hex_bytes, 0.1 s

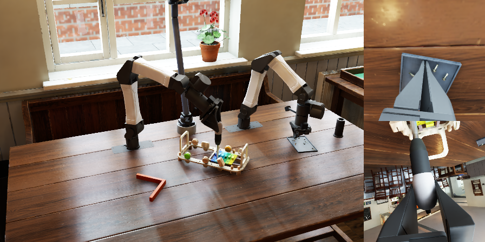R 146 764 1489, 75 58 -33, 41 0 91, 34. L 554 937 1734, 0 100 0, 99 0 12, 3. Camera 952, 0 44 90, 100 1 0

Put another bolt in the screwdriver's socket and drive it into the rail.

800800800800800800AE2800800800800800800FFF
